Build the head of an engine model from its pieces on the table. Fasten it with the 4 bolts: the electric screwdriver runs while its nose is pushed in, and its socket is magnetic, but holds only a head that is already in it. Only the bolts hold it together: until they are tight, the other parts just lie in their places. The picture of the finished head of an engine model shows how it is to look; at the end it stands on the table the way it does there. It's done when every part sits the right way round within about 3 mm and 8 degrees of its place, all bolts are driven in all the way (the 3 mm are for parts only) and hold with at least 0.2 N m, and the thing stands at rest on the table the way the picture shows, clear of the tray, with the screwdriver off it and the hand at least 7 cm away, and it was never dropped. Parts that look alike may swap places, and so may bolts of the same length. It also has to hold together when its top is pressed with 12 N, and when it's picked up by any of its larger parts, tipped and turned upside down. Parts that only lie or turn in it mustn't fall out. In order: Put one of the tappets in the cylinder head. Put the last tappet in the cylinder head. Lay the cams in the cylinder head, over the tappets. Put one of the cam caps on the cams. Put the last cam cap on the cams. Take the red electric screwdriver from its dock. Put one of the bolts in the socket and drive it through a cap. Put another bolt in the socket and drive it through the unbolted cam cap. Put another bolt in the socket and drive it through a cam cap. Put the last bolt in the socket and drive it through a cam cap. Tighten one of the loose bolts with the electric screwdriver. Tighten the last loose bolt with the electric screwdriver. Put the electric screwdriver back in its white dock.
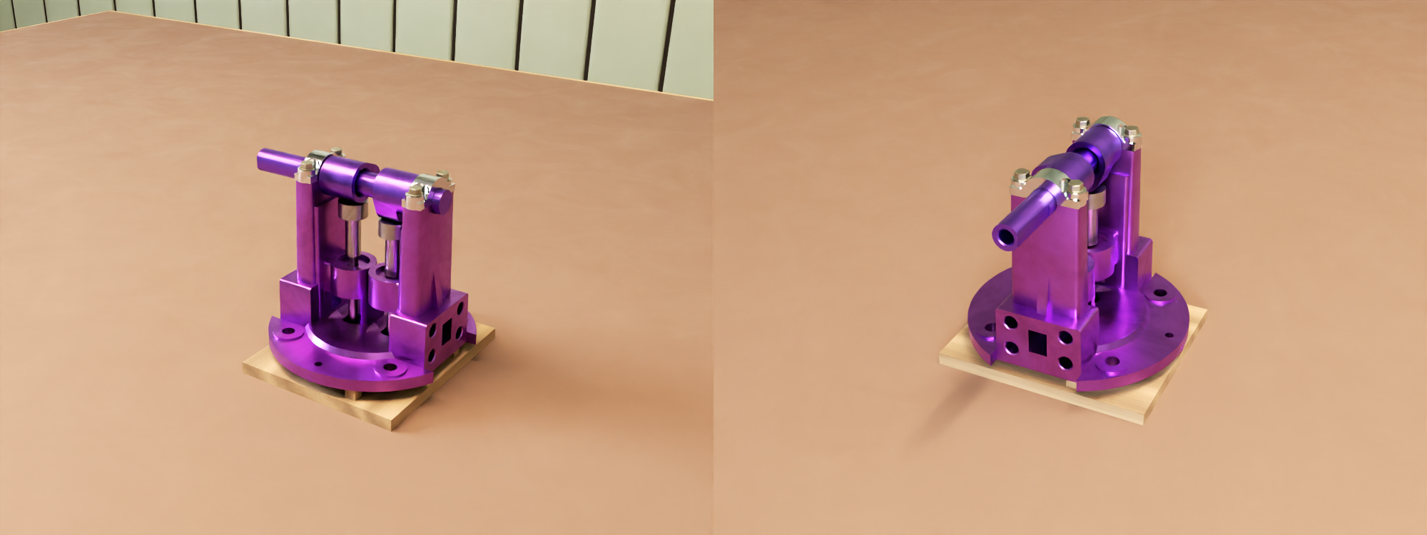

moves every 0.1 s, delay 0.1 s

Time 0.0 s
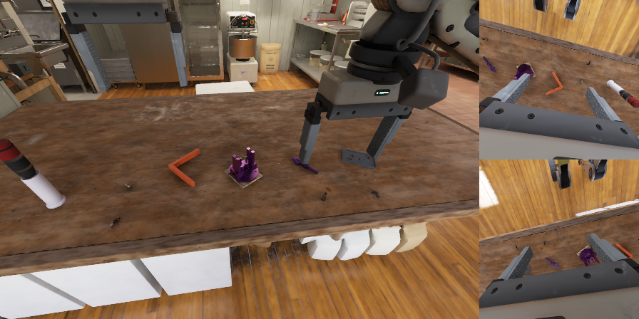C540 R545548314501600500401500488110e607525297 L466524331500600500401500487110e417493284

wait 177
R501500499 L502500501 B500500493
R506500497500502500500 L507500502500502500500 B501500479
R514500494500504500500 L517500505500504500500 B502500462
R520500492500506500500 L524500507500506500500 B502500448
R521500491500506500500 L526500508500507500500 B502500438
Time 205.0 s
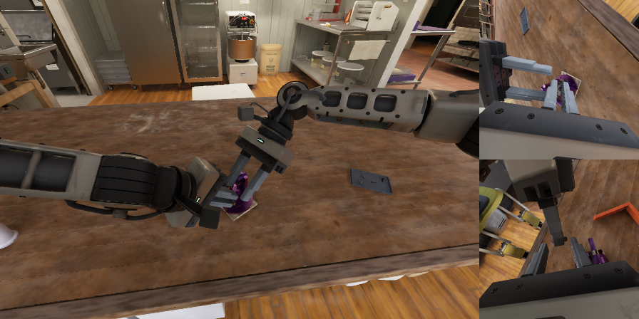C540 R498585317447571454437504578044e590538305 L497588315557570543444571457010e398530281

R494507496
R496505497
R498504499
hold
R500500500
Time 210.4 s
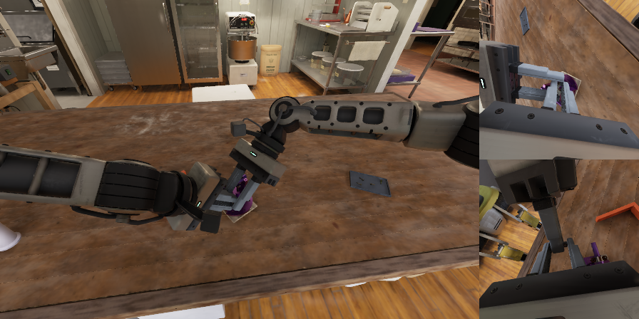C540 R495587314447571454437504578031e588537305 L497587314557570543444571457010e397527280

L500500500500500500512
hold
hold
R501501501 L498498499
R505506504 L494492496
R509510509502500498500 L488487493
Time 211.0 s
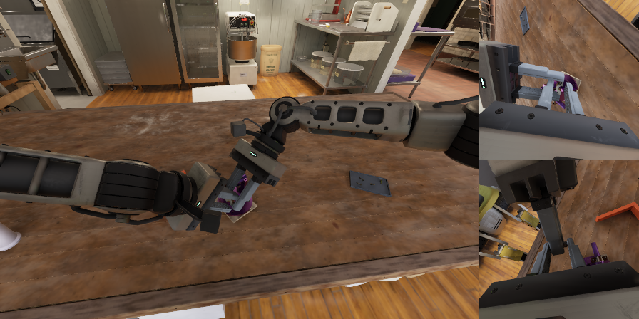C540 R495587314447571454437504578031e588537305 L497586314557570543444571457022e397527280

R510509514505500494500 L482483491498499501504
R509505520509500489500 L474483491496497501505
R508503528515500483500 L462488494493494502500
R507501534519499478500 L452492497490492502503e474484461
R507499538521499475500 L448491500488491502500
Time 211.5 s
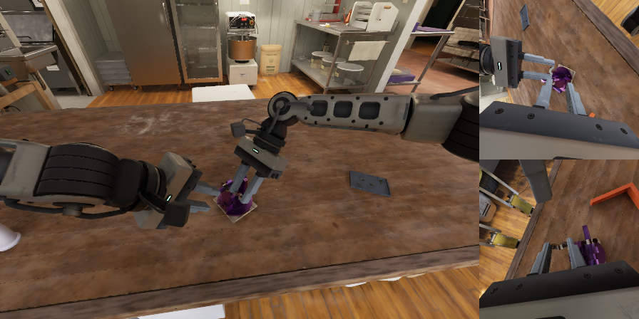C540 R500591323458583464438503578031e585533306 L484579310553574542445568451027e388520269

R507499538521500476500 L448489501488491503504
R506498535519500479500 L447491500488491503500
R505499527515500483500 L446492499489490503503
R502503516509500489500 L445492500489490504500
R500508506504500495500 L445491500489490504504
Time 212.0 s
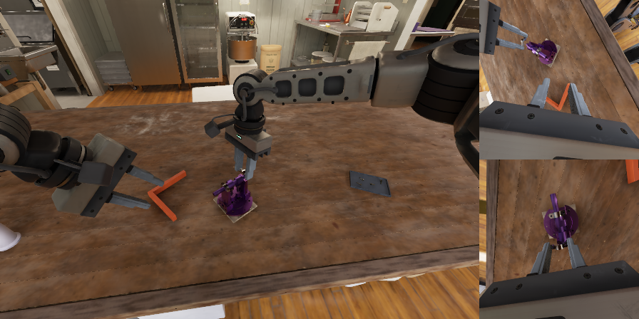C540 R504590341496600495438501579031e568521310 L457574310544583533453553429037e376519247

R500508502 L444491499489489504500e493504475
R501506501 L443490498490489505504
L443489498490489505500
R500502500 L444490498490489505503
L444489498491488506500
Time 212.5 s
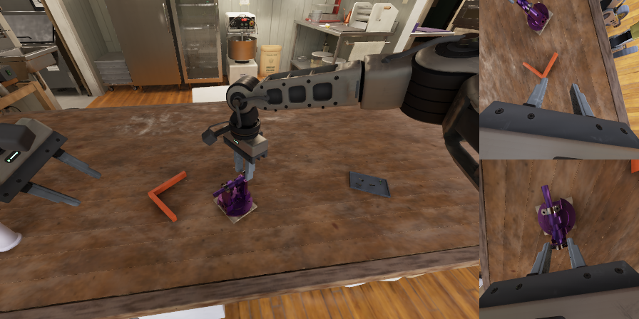C540 R504594344501600499438501578031e566521312 L427569309532591524466535413045e373523234

L444490499491488506504
L444491500491488506500
L444492500491488506503
L445492499492488507500e501494502
L445493499492488507504
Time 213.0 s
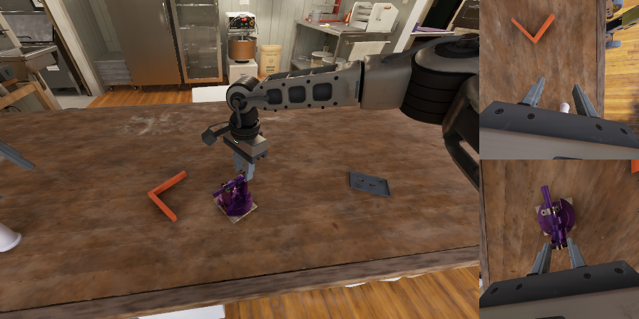C540 R504594344501600499438501578031e566521312 L398563308520597515483518403055e372524231

L444493501492487507500
L444493502493487507504
L445492502493488508500
L448492501494489508500e506487516
Re500498499 L459496500495491507500
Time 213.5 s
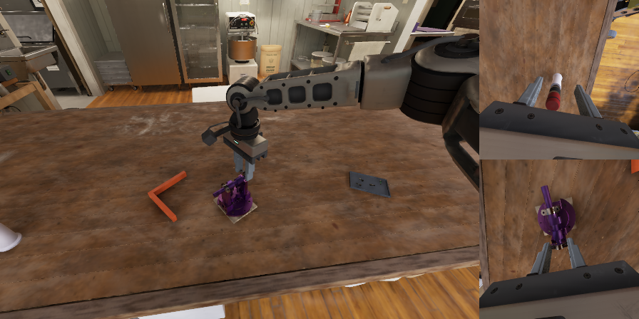C540 R504594344501600499438501578031e566521312 L370559308507600505503504400063e373520236

L471501499497493505500
L485507499
L494510500499499502504
L499508500
L500504500
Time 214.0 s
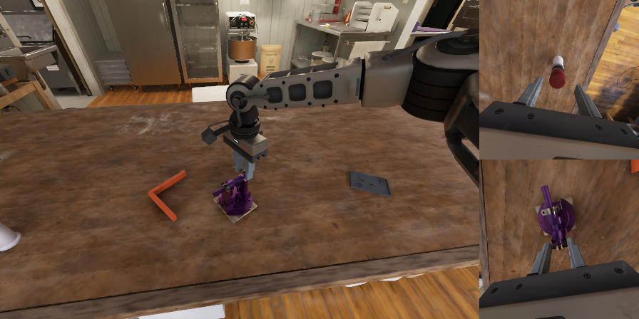C540 R504593343501600499438501579031e566521310 L357561308500600500512500401064e374517239

L500502500501500500497
hold
L500500500500500500500
hold
hold
hold
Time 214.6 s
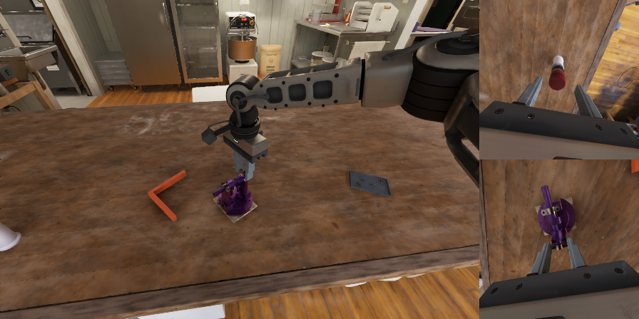C540 R504593343501600499438501579031e566521310 L357562308500600500512500401064e374518239

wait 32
R500501500
R500504500
R499506500
R499505500
R499504500
R499503500
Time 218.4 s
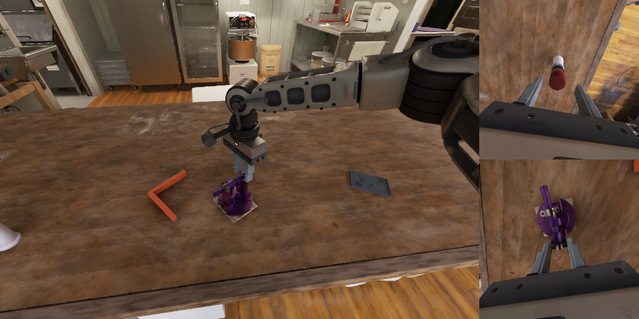C540 R504595343501600499438501579031e565522311 L357562308500600500512500401064e374518239

R500503500
R500503499
R500503499
R500502500
hold
hold
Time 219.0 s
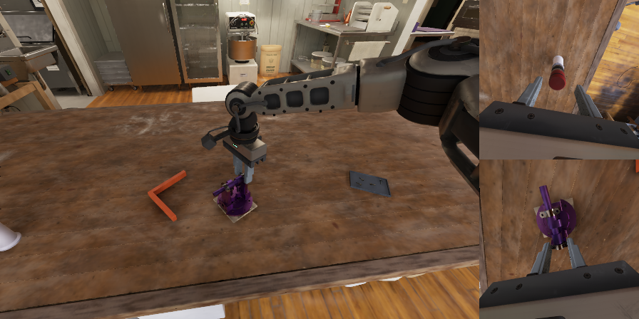C540 R503597343501600499438501579031e565522311 L357562308500600500512500401064e374518239

hold
hold
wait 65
R500502500500500500514 L500500500500500500503
R500502500500500500510 L499506501
R500500500 L499513503500500500493
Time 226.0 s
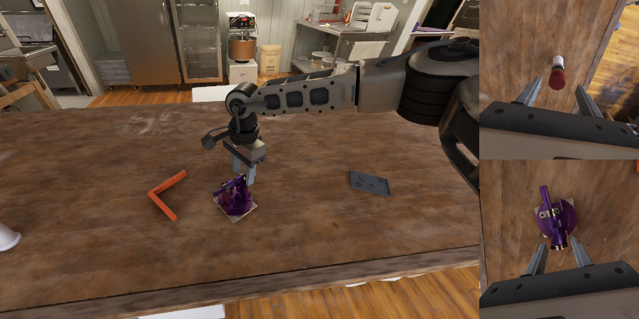C540 R503597343501600499438501579045e565522311 L357562308500600500512500401067e374518239

R500493500 L499520502
R502485500500501500503 L500523501500500500496
R511485500500506500500 L499524500
R524491501500514500505 L499524501500500500497
R537500504500522500500 L500523501
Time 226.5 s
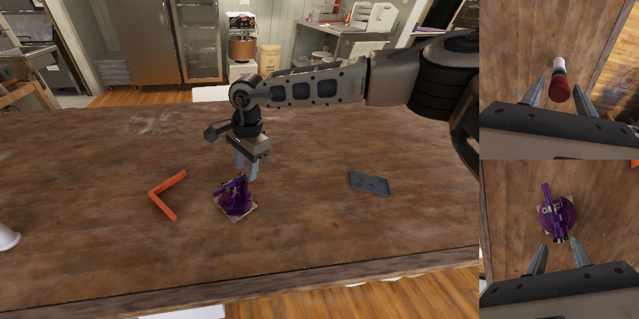C540 R507592343501600499443501582050e567520310 L356573309500600500512500401053e374521239

R546506506500527500505 L500521500
R550509507500529500500 L500518499
R551508507500530500505e534499487 L500514499
R550509508500530500500 L499509500
R549509509500529500506 L499505499
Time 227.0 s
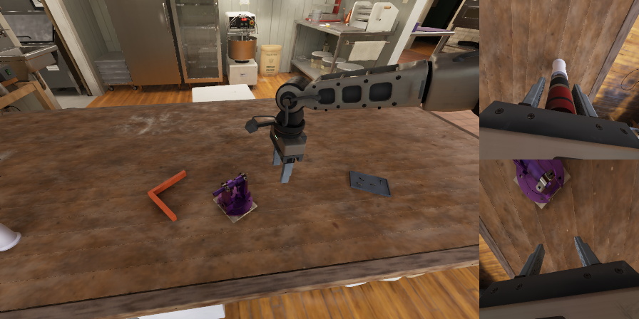C540 R532595346500600499491501600059e585520305 L356583309500600500512500401053e373524239

R550510508500529500500
R550510508500530499505 L500501500500500500460
R550509508500530499500 L500500500500500500460
R550509507500529500505 L500500500500500500463
R551508507500529500500e519503486
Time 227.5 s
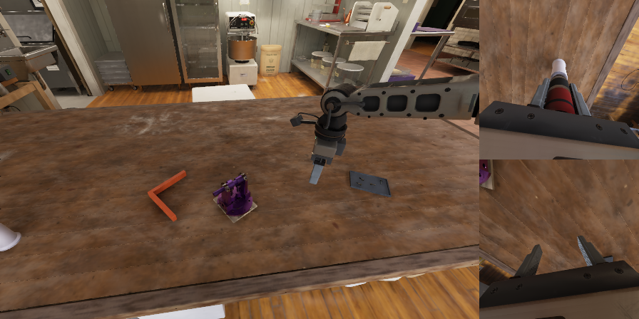C540 R558600350500600499545501589076e599522297 L356583309500600500512500401037e373524239

R550508507500529500505
R550508507500529499500
R552509505500530499505
R551509505500530500500
R550510505501529500503
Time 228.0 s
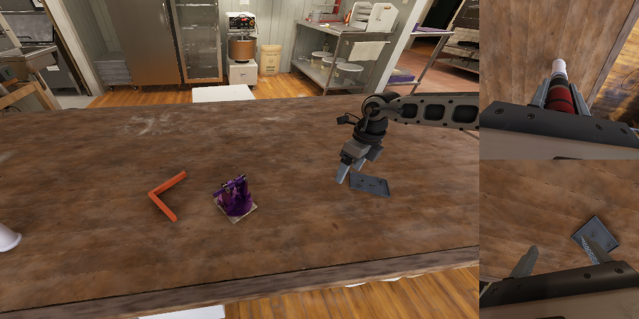C540 R585605354499600499585501553085e608526291 L356584309500600500513500401037e373524239

R544509505500525500500
R537507505500520499500
R526504504500514499500
R517502502500510500500
R510501501501506500500
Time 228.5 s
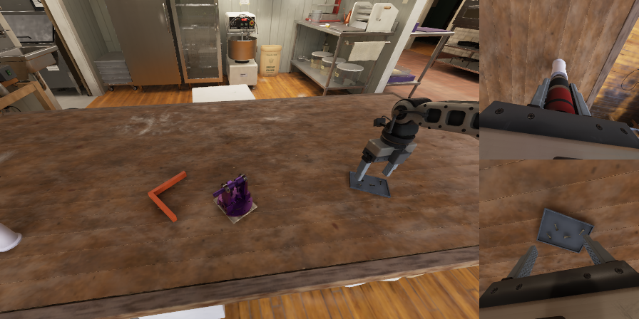C540 R605609357499600499598501517088e610530289 L356584309500600500513500401037e373524239

R506501501501503500504
hold
R501500500500501500500
R500500500500500499497
hold
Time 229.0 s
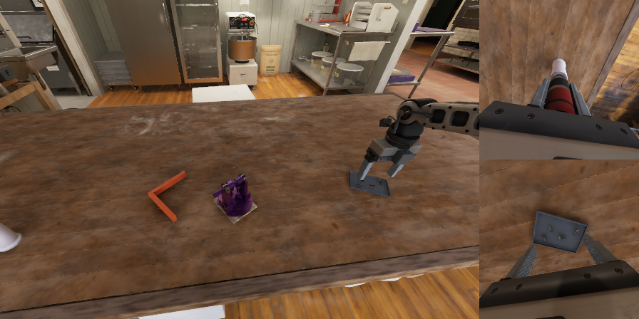C540 R607609357499600500599501512092e611530289 L356584309500600500513500401037e373524239

R500500500500500500500
hold
hold
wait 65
R500500500500500500490 L500499500
R502499500499504500500 L500493501
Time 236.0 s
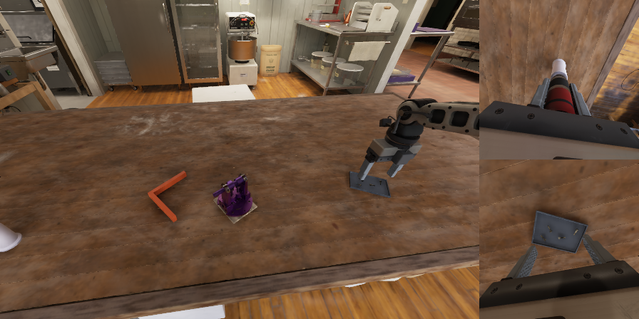C540 R607609357500600500599500513089e611530289 L356584309500600500513500401037e373524239

R505499500499510500478 L500484501
R509498500499516501500 L500477501
R513498500498522501474 L500473499
R515498500497526501500 L500471499
R515499500497527500490 L500468499
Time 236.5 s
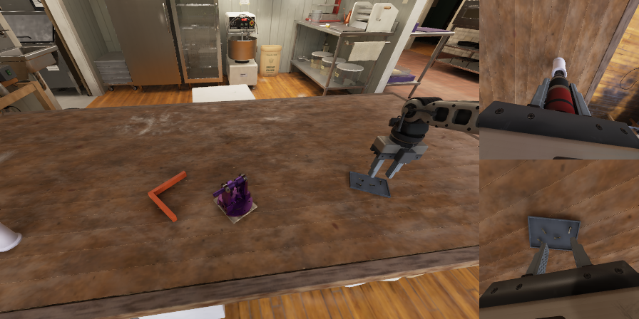C540 R611608357498600498599501490030e610531290 L356576309500600500513500401037e374522239

R512503500498522500500 L500462501
R508507500499515500500 L501458501
R505510500499507500500 L501461501
R502512500 L501467500
R500510500500500499500 L500477499
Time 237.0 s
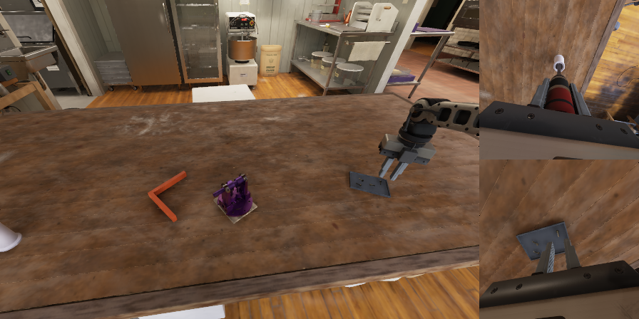C540 R616611357497600495590501457020e608533292 L356557309500600500513500401037e375517241

R499507500 L500484499e504491502
L500491500
L501493501
hold
hold
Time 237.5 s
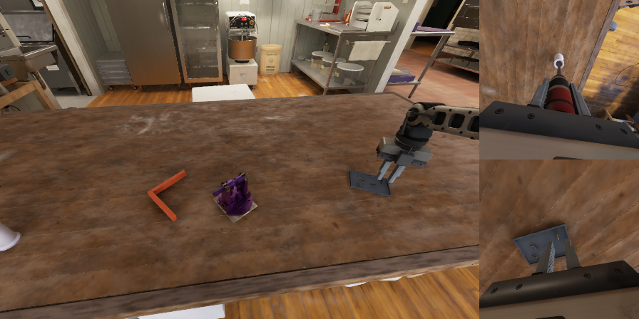C540 R616613356498600495590500457020e607535291 L356548309500600500512500401037e376513242

hold
hold
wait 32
R501501500500501500490
R500506500500505501500
R500511500500508501497
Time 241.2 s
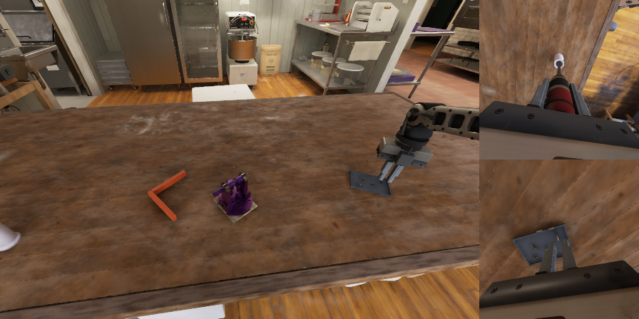C540 R617614356498600495590500456010e607535291 L356548309500600500512500401037e376513242

R500512500500506500500
R500510500500503500500
R499507500
R500504499500501500500
hold
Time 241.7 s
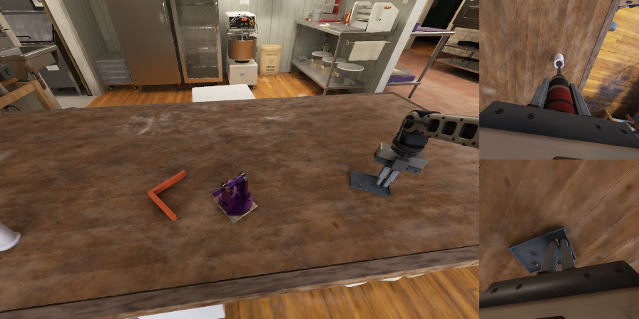C540 R616618356497600495586501449009e606538292 L356548309500600500512500401037e376513242

hold
R500502500500500500491
hold
hold
hold
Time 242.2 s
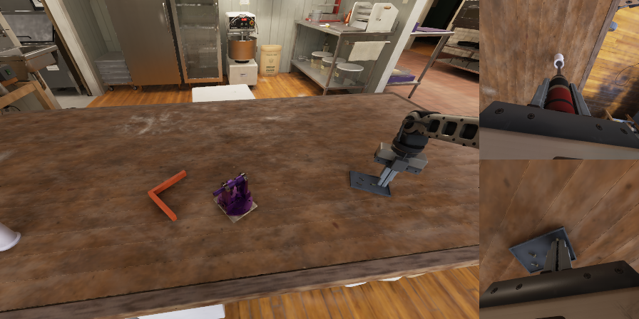C540 R616619356497600496586501448002e606538292 L356548309500600500512500401037e376513243

hold
hold
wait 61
R499496500e500494500 L502494500
R499486500 L504487500500499500500
R492481499500495504500 L516487501501495500500
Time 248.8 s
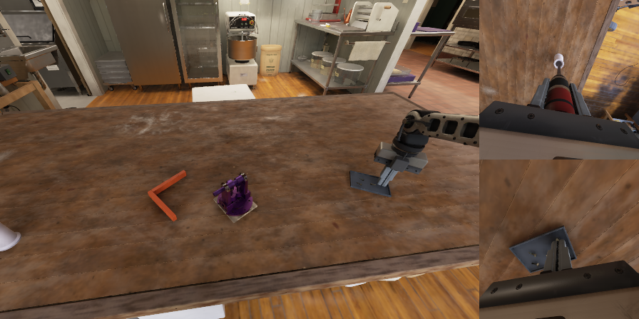C540 R616617356497600496586501448002e606537292 L357547309500600500513500401037e376512242

R482483496500488509500 L533495502500491500500
R470488493501481514500 L546501505500487500500
R462493490502477518500 L552502508500485500500
R458495488504475520500 L553501508500485500500
R457495489505475521500 L552500507500485500500e505492507
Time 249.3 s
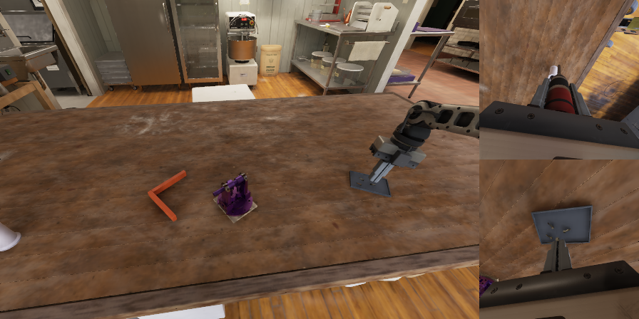C540 R602610353476597494595522476002e610534288 L377546311499600500533500405037e376512242

R458494489507475521500 L552499507500485499500
R458493488509476522500 L553499508500485499500
R459493488511477522500 L555501509500485500500e511487516
R460494489512478522500 L555503509500485500500
R460493490514479521500e502507496 L554503509501484500500
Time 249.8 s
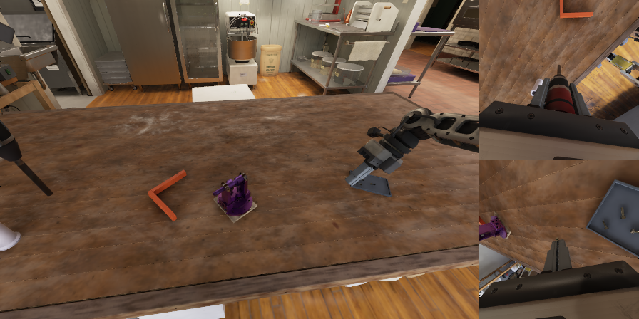C540 R580607347444582491579556523002e614537284 L405546315499600500557500418037e380506248

R458492490516480521500 L552503508501484499500
R457492490517481522500 L552502508500485499500
R458492490518483522500 L553502508500485499500
R460491491519484522500 L555500508501485500500e528485524
R461491490520486522500e498513500 L554500507501485500500
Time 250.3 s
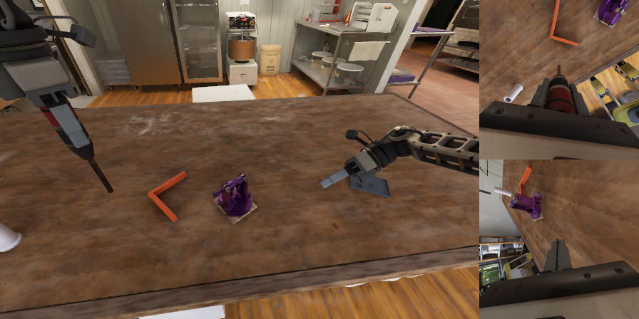C540 R557603342420558488538566564002e615543283 L433549320499600500578501438037e390500260

R460492490521487522500 L554499507500484500500
R460492489522489522500 L553500508500484499500
R460493489523491522500 L553502507500485499500
R461492490524493523500 L553501507501485500500e540490520
R461492490524494523500 L554501506501485500500
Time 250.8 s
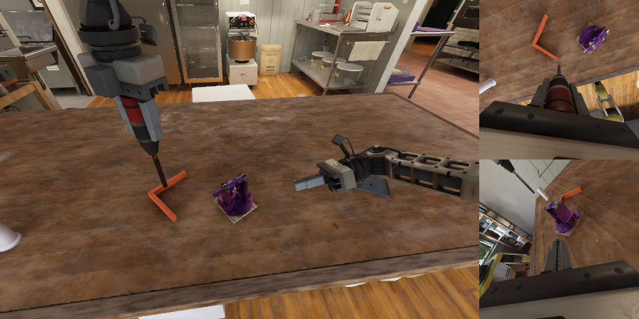C540 R535598337405527487499541591002e613551283 L462549324499600500593501462037e407492273

R461491490524496522500e489522503 L553502507501485500500
R464490490521498519500 L553502508500485499500
R469492492517500514500 L553500509500485499500
R477494494511500509500 L552498509501485500500
R482495496 L549498508501485500500e548500508
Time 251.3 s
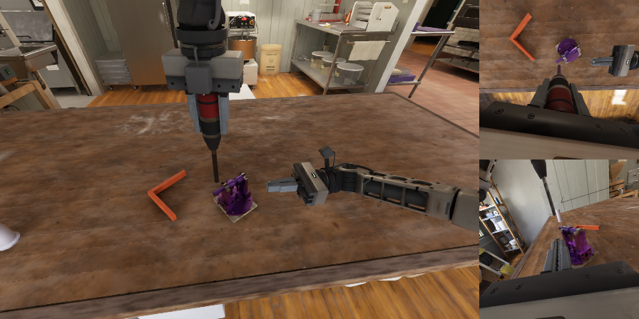C540 R517594331401499487487502599002e607562283 L491550328499600500599501489037e432490283

R488496498501500501500 L544499507500486500500
R492497499 L538501506500489499500
L529502504501492499500
R499499500 L519501502501494500500
L511500501500496500500
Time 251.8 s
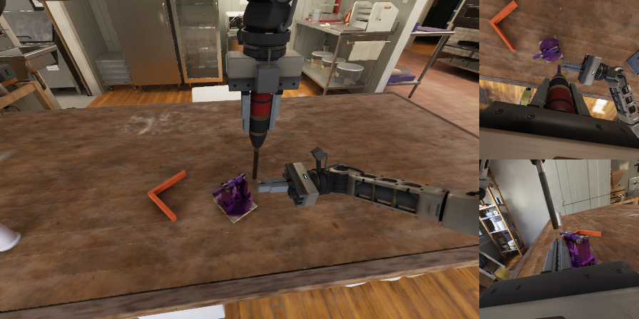C540 R512593331401497487487500599002e605564284 L511551331499600501599501510037e453493286

L506500501500498500500
L503500500
hold
L500499500
hold
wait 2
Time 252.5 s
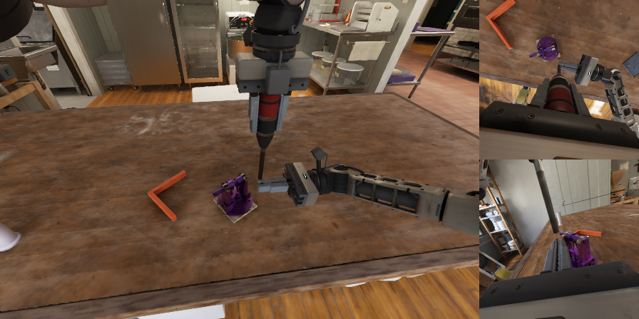C540 R512593331401497487487500599002e605564284 L513551331499600501599501513037e457494286

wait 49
R500498500
R500494501
R500493501
R500495500
R500496500
hold
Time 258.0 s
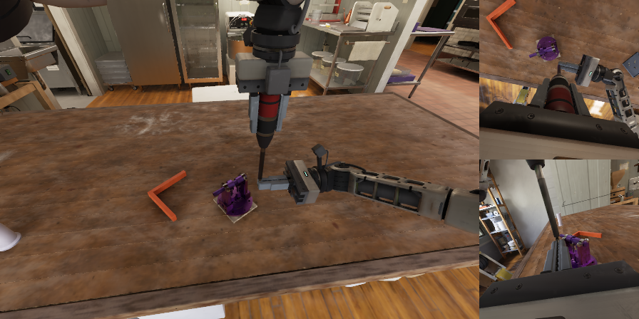C540 R512590331401497487487500599002e606563284 L513551331499600501599501513037e457494286

R500498500
hold
R499499500500500499500
R498499500500500498500 L500499500
R499499500501500495500
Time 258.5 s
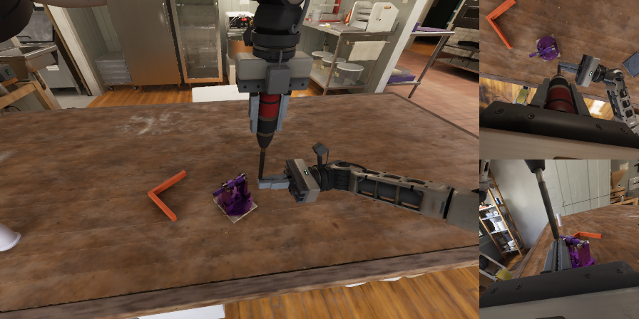C540 R512590331401498487487500599002e606563284 L514551331499600501599501513037e457494286

R500500500501500492500
R501500500501500490500 L501500500500503499500
R502500500501500489500 L501500500500508499500
R502499500502500490500 L501499499500517499500
R501499500501500492500 L500499499500527499500
